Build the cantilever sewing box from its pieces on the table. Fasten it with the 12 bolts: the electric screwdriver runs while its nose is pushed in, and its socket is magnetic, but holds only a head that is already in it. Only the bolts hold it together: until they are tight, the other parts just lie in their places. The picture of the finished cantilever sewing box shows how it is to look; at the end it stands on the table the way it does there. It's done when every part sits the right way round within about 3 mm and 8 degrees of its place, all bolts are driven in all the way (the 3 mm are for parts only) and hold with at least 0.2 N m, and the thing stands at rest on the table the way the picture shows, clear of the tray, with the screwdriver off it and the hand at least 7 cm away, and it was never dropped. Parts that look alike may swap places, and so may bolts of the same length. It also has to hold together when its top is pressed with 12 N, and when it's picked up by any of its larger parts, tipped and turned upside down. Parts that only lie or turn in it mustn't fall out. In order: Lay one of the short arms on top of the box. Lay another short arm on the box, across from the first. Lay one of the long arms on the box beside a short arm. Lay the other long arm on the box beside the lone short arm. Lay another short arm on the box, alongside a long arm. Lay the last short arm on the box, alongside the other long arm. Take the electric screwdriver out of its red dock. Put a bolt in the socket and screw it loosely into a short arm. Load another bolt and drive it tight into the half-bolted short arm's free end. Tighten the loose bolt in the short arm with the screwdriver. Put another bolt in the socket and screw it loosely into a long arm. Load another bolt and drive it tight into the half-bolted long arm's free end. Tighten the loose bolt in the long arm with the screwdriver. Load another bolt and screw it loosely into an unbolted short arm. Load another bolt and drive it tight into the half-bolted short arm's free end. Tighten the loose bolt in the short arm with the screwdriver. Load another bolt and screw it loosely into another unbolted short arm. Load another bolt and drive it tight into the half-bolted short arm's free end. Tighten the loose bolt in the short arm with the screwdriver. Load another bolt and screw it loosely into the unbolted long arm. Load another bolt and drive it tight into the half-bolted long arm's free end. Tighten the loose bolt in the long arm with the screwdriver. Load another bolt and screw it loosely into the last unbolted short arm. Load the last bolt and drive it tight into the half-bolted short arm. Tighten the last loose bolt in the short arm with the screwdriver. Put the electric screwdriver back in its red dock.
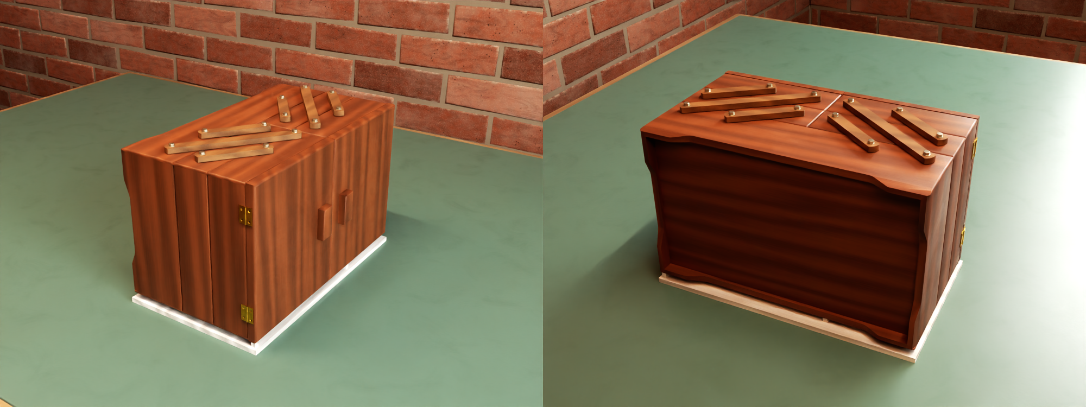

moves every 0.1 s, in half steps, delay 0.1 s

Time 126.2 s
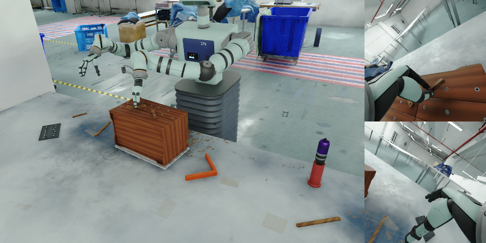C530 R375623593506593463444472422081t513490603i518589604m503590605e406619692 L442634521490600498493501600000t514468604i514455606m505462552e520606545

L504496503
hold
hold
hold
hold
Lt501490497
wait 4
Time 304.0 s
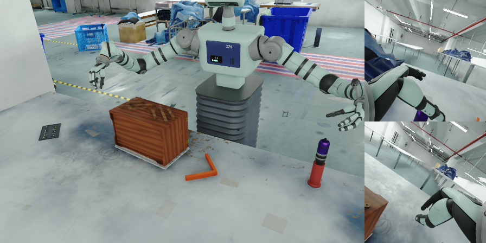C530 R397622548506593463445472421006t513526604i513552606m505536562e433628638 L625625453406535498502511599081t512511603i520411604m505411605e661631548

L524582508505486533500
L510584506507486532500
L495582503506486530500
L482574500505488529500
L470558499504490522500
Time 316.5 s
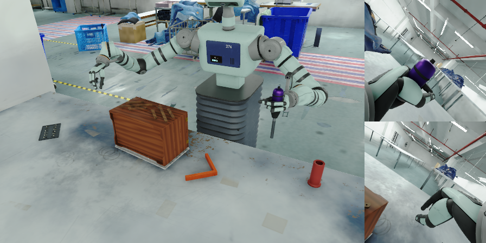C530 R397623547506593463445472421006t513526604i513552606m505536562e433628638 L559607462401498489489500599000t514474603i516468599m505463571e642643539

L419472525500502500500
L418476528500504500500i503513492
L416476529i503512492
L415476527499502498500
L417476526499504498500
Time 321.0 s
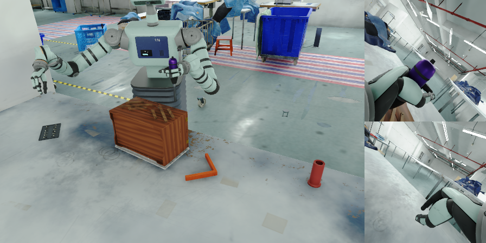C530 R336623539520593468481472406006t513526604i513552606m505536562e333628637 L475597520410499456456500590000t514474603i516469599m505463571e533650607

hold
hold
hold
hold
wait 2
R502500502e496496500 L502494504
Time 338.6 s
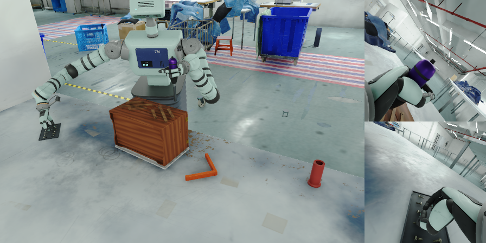C530 R321689564535594498489502401000t515530588i516544588m506537555e323639659 L475597520410499456456500590000t514474603i516469599m505463571e532659596

R504510500
R502508502m500500502
R502508502m500500501
R502504502
hold
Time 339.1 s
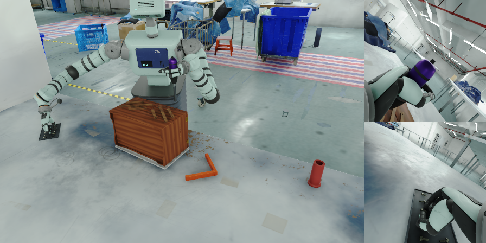C530 R321691563535594498489502401003t515528590i515551591m506536562e324640659 L475597520410499456456500590000t514474603i516469599m505463571e532659596

hold
Rt500501500i500499500
Rt500504498i500496498m500500499
Rt501508497i501493497m500500497
Rt501509496i502492496
Rm500500497
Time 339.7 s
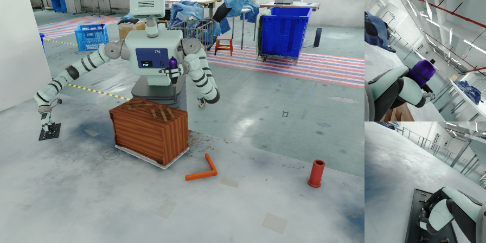C530 R321692563535594498489502401000t516532588i516547589m506536560e324640659 L475597520410499456456500590000t514474603i516469599m505463571e532659596

Rt500505499i501496499m500500497
Ri500495499
Rt500505498m500500497
Rt500506497i501494497
Rt500507497i501493497m500500497
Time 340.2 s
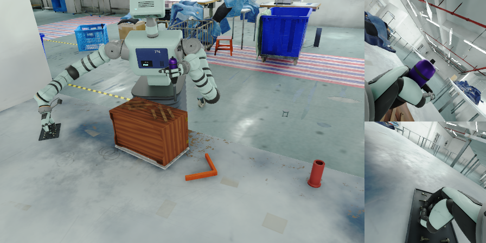C530 R321692563534594498489502401000t516534589i516545590m506536556e324640659 L475597520410499456456500590000t514474603i516469599m505463571e532659596

hold
hold
Rm500501499
hold
Rm500501499
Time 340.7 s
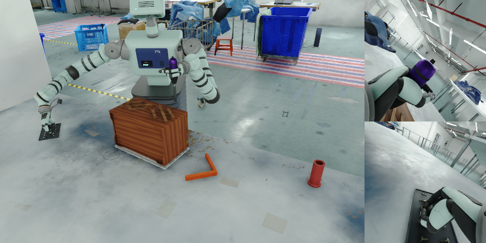C530 R321691563535594498489502401000t516534589i516545590m506537553e324640659 L475597520410499456456500590000t514474603i516469599m505463571e532659596

hold
R500498504t501510495i502491495
R500494504t501510494
R500488504t501511494i502490494
R502484502
R502484502
R502486502
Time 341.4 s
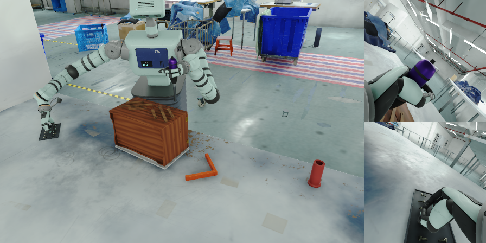C530 R321690564535594498489502401000t516534590i516545591m506537553e323639659 L475597520410499456456500590000t514474603i516469599m505463571e532659596

R502490502
R500492502 L502496502
hold
hold
R502496502
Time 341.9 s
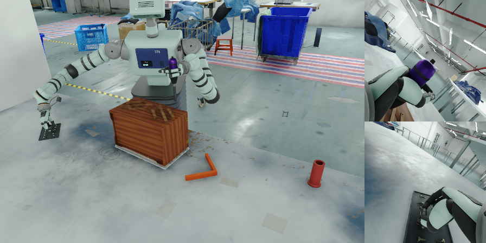C530 R321688564535594498489502401000t516534590i516545591m506537553e323638659 L475597520410499456456500590000t514474603i516469599m505463571e532659596

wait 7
R502500502
R502504502
R502504502
R502504502
R502502502
hold
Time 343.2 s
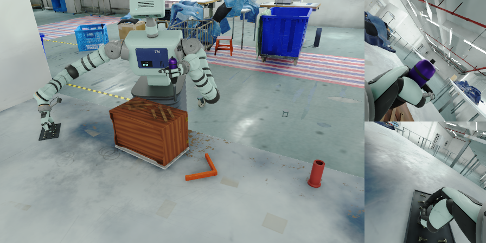C530 R321690563535594498489502401000t516534590i516545591m506537553e324640659 L475597520410499456456500590000t514474603i516469599m505463571e532659596

hold
hold
Rt501510494i501491494
Rt500505498i500496498
Rt500499500i499500500
Ri499501500
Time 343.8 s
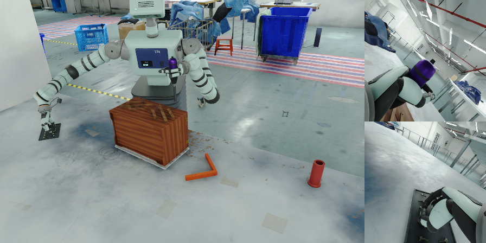C530 R321691563535594498489502401000t515535590i517545591m506537553e324640659 L475597520410499456456500590000t514474603i516469599m505463571e532659596

Rt501498500i500502500
Rt500497500i500503500
Rt500494500i499506500m500499504
Rt499494500m500500505
Rm500500505
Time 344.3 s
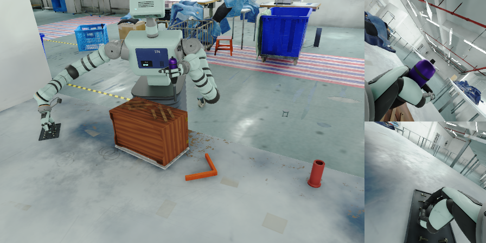C530 R321691563535594498489502401000t515530590i516550591m506537555e324640659 L475597520410499456456500590000t514474603i516469599m505463571e532659596

Rm500500505
Rm499500505
hold
hold
Rm500500501
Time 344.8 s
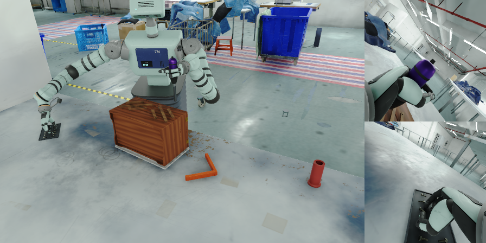C530 R321691563535594498489502401005t515527590i515552591m505537562e324640659 L475597520410499456456500590000t514474603i516469599m505463571e532659596

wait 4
R502492502
R500486502
R496482502
R488478503
R484478503
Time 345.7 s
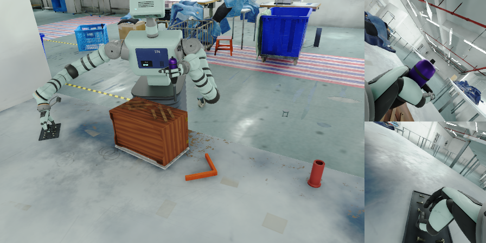C530 R319688564535594498489502401005t515527590i515552591m505537562e323638659 L475597520410499456456500590000t514474603i516469599m505463571e532659596

R486484505
R492490504
hold
hold
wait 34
R502494502500504500500t500501500i500499500
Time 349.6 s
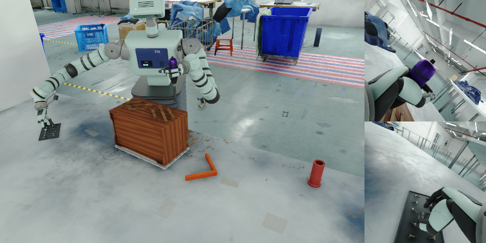C530 R317686564535594498489502401005t515527590i515552591m505537562e323637659 L475597520410499456456500590000t514474603i516469599m505463571e532659596

R504492502500508500500t500505498i500496498m500500498
R504492504500514500500t501508497i501492497m500500497
R504494504500518500500t501510496i502491496
R506496504498516500500t500497502i500503502m500500502
R504502504498510500500i499506503m500500502
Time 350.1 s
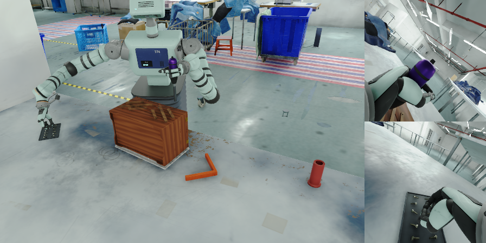C530 R318686564534594493476502403000t515534587i517545589m505537560e322635662 L475597520410499456456500590000t514474603i516469599m505463571e532659596

R502502502500506500500m500500502
Rm500500501
hold
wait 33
R504496502
R512500501
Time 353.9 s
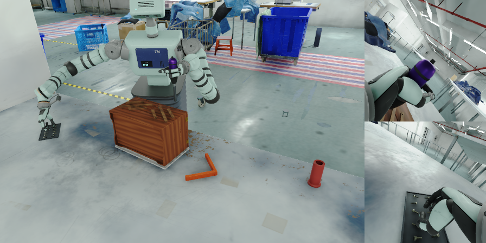C530 R318686564534594493474502404004t515528591i515552592m505536562e322635662 L475597520410499456456500590000t514474603i516469599m505463571e532659596

R518506501
R518512499500498500500
R516514499
R510512501
R504508502
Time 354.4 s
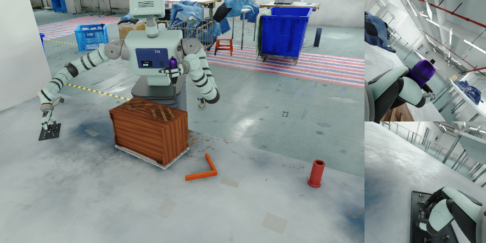C530 R322690563534594493474502403004t515528591i515552592m505536562e323638662 L475597520410499456456500590000t514474603i516469599m505463571e532659595

R502508502
R502506502
R502506502
hold
Rt500502501i500498501
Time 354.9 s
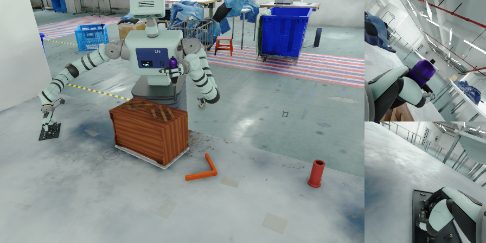C530 R322691563534594493474502403004t515528590i515551591m505536562e323639661 L475597520410499456456500590000t514474603i516469599m505463571e532659596

Rt500504499i500497499m500500499
Rt500507498i501494498m500500497
Rt500509496i501492496
Rm500500497
Rm500500497
R500500504t500505499i501496499
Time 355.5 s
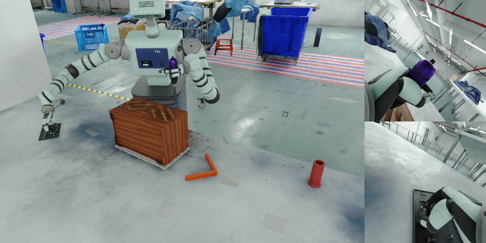C530 R322692563534594493474502403000t516534588i516546589m505536559e323639661 L475597520410499456456500590000t514474603i516469599m505463571e532659595

Ri501495499m500500497
Rt500506498i501495498
Ri501494498m500500497
Rt500507497i501494497
Rm500500498
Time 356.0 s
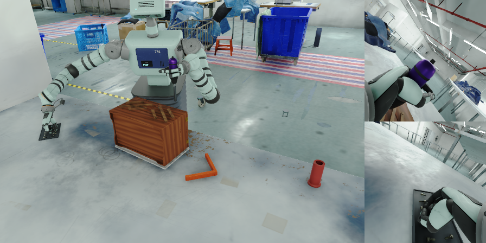C530 R322692563534594493474502403000t516535589i517546590m505537555e323639661 L475597520410499456456500590000t514474603i516469599m505463571e532659596

Rm500501498
hold
hold
hold
R500500502t501508495i501491495
R500494502t501509495
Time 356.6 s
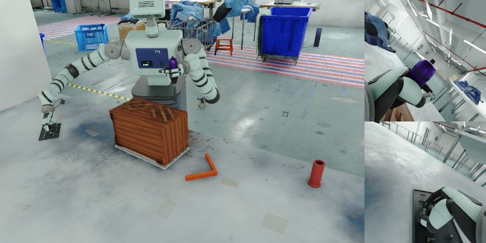C530 R322692563534594493474502403000t516535589i517546590m505538553e323639661 L475597520410499456456500590000t514474603i516469599m505463571e532659595

R500490502
R500486502t501510495e502502498
R502484504
R502484504
R502488504
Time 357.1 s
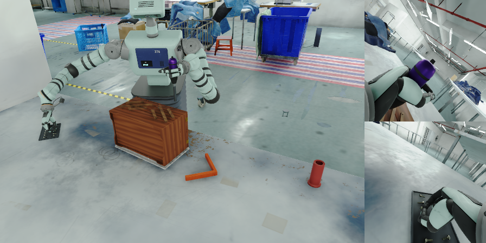C530 R322689563534594493474502403000t515535589i516546591m505538553e323638662 L475597520410499456456500590000t514474603i516469599m505463571e532659596

Ri502490494
hold
hold
hold
hold
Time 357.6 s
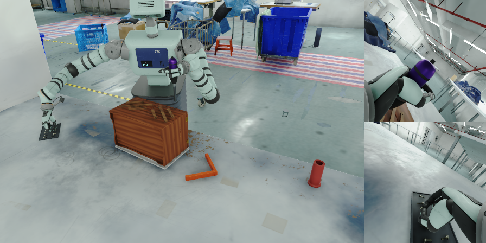C530 R322689564534594493474502403000t515535590i516546591m505538553e323637662 L475597520410499456456500590000t514474603i516469599m505463571e532659596

Rt501510494
hold
hold
hold
hold
hold
hold
hold
hold
hold
hold
hold
hold
hold
hold
hold
hold
hold
hold
hold
hold
hold
Rt502510494
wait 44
R502494502
R506492500
R512490497500500496500
R520484497500498492500
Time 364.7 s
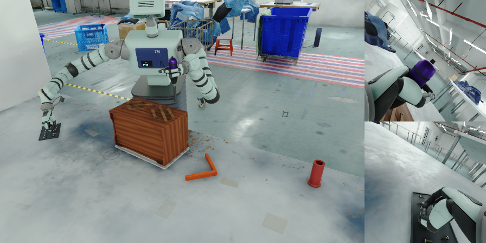C530 R323688563535594493475502403000t516535590i516545591m505538553e323637662 L475597520410499456456500590000t514474603i516469599m505463571e532659596

R526478497497498490500
R528474496497498490500
R530474496499496488500
R528474496499496488500
R528474496497498488500
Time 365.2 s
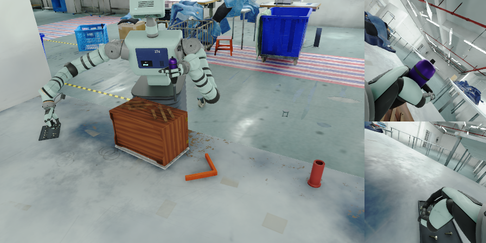C530 R330683562544590493477504403000t516535590i516545591m505538553e322636661 L475597520410499456456500590000t514474603i516469599m505463571e532659596

R530474496497498488500
R532476496499498490500
R532474496499498488500
R532474496497496488500
R530476494497498488500
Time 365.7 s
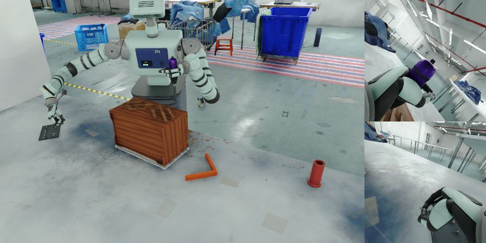C530 R339677560553584493480505402000t516535590i516545591m505538553e322636660 L475597520410499456456500590000t514474603i516469599m505463571e532659596

R530476494499498488500
R530476496499496488500
R528476496497498490500
R530476494497498490500
R530474494499498488500
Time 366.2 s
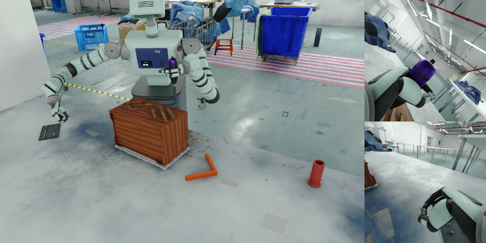C530 R347671558562578493482505402000t516535590i516545591m505538553e322636658 L475597520410499456456500590000t514474603i516469599m505463571e532659596

R530474494499498488500
R530476494497496488500
R530476496497496488500
R530478496499498490500
R530478496499498488500
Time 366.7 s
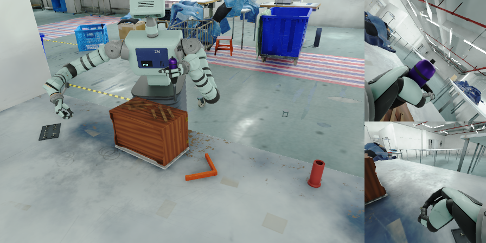C530 R355665556570571494486506401000t516535590i516545591m505538553e323636655 L475597520410499456456500590000t514474603i516469599m505463571e532659596

R530476498497498488500
R530474498497498490500
R532474496499498488500
R532476494499498488500
R530476494497498488500 L498494504
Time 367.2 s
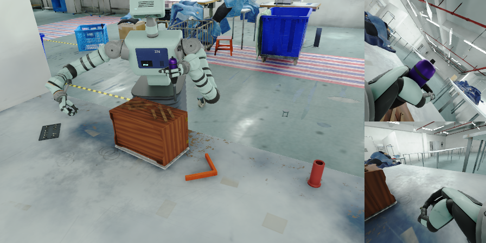C530 R364659555578562495488507401000t516535590i516545591m505538553e324637653 L475597520410499456456500590000t514474603i516469599m505463571e532659596

R530476496497496488500 L488488505502502502500
R530476496497496488500 L474482507504502506500
R530476496499498490500 L455472510507504512500
R530476496499498490500 L437462513507506516500
R530476494497498488500 L427458514509506518500
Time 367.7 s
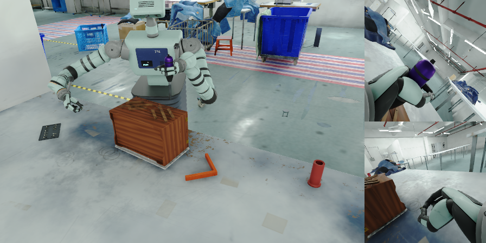C530 R372653553584554497492507401000t516535590i516545591m505538553e325639650 L467593521409494458458494591000t514474603i516469599m505463571e523657591

R532474494497498488500 L421458516509508520500
R532474496499498488500 L417460517509508520500e423482482
R530474496499498488500 L417464517509508520500e441476481
R532474496497496488500 L415470517509508520500e449476485
R534476494497496488500 L415476515511506519500
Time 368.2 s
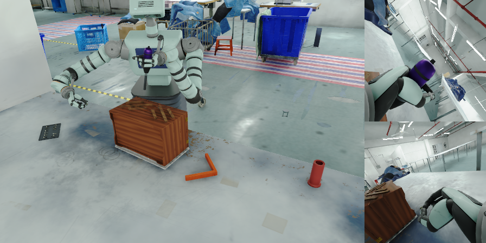C530 R380646551590544498495506400000t516535590i516545591m505538553e327641646 L444583525409480464468479592000t514474603i516469599m505463571e503652586

R532476494497498488500 L415482515511506519500e430488504
R532474494499498488500 L413490515509508520500
R534474494499498488500 L417502515509508520500
R534474494497498488500 L421514512509506520500e457500516
R534474496497498488500 L432526510509506518500e482502509
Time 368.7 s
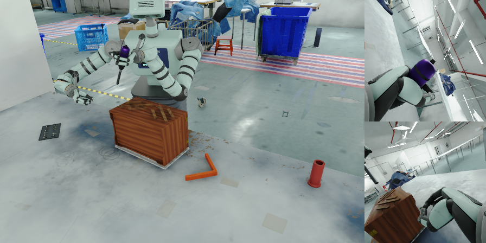C530 R389640548594533500498505400000t516535590i516545591m505538553e329643641 L419581528412466468480465591000t514474603i516469599m505463571e486650589

R534474494499498488500 L446534507507506514500e496506506
R532476494499498488500 L466536504505504510500e506508504
R530476496497498490500 L484530503
R524480499498498492500 L494520504502500500500
R516488501 L498510504502500500500
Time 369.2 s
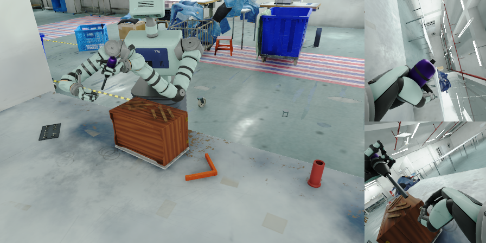C530 R397634547597523501501504400000t516535590i516545591m505538553e332645637 L408590529414459469486459590000t514474603i516469599m505463571e485652592

R508494502500500498500
hold
R502496502
hold
L502496504
Le506496494
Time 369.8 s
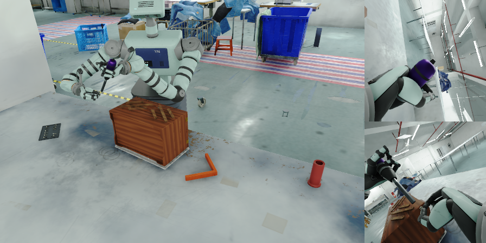C530 R398633546598522502501504400000t516535590i516545591m505538553e332645636 L408592529414459468487459590000t514474603i516469599m505463571e485653592

hold
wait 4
Rt502510493
hold
Ri501491494
hold
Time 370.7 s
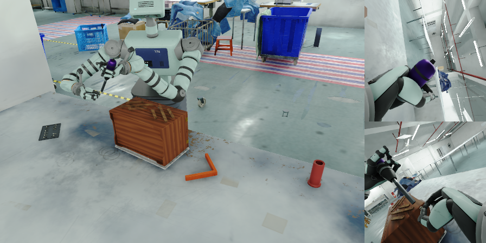C530 R398633546598522502501504400000t516535590i516545591m505538553e332645636 L407592529414459468487459590000t514474603i516469599m505463571e486653592

Ri501491494
hold
hold
hold
hold
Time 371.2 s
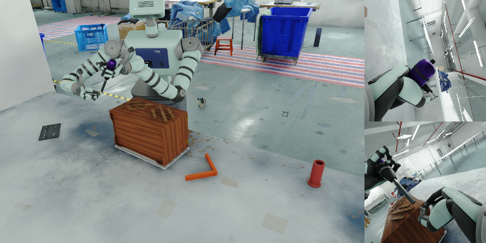C530 R398633546598522502501504400000t516535589i516545591m505538553e332645636 L407592529414459468487459590000t514474603i516469599m505463571e486653592

hold
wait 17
L500496502
L500498502
L498502502
L496506502
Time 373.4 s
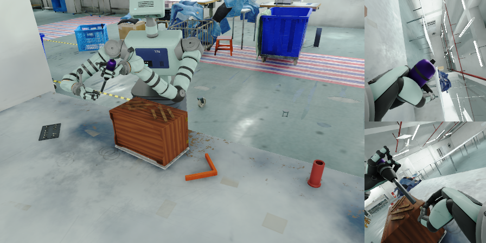C530 R398633546598522502501504400000t516535589i516545591m505538553e332645636 L407593529414459468486459590000t514474603i516469599m505463571e486653592

L496506502
L498502502
L500498502
hold
hold
hold
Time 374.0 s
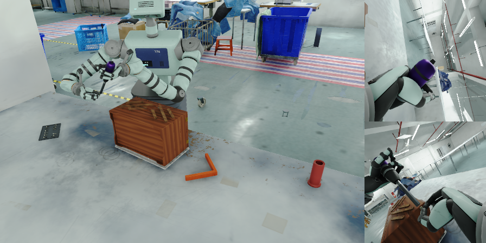C530 R398633546598522502501504400000t516535589i516545591m505538553e332645636 L406594529414459468487459590000t514474603i516469599m505463571e485654593

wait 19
L502498502
L500500502
L500500502
L500502502
L500502502e508498496
L500500502
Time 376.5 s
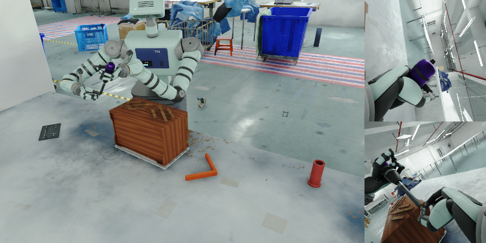C530 R398633546598522502501504400000t516535589i516545591m505538553e332645636 L405596529414459468487459590000t514474603i516469599m505463571e486654593

hold
L500496504e506496494
L500494508
L501494510i503513491
L499492512
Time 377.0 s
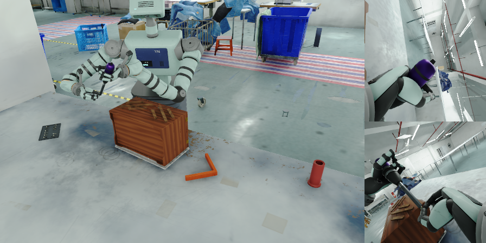C530 R398633546598522502501504400000t516535589i516545591m505538553e332645636 L405596529414459468486459590000t514474603i516469599m505463571e486654592

R502494502 L499492510
L500492508
hold
hold
hold
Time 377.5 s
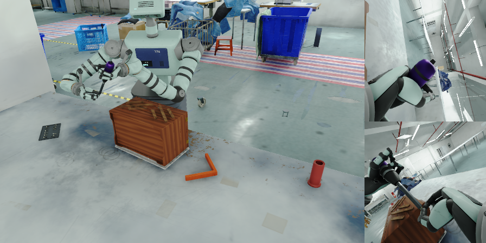C530 R398633546598522502501504400000t516535589i516545591m505538553e332645636 L404595531414459468486459590000t514474603i516469599m505463571e485654593

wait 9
L504498502
L504500496
L504502494
hold
L502498502
Rt503510494 L500496506
